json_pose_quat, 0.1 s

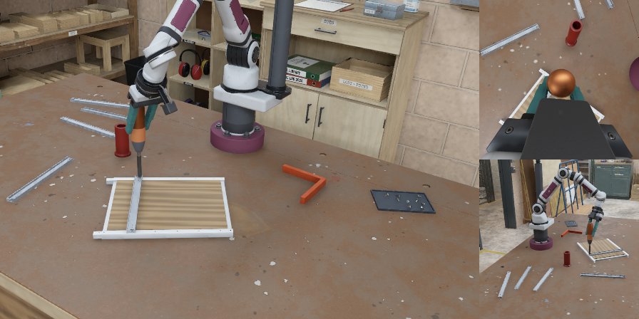R 382 -66 164, -16 -44 -89, -94 34 0, 36. Camera 1260 739 690, -77 -44 -46, -52 85 6
{"arm": {"position": [0.382, -0.066, 0.164], "rotation": [0.196, 0.559, -0.794, 0.137], "gripper": 0.036}}

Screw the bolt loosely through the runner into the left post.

{"arm": {"position": [0.381, -0.068, 0.163], "gripper": 0.026}}
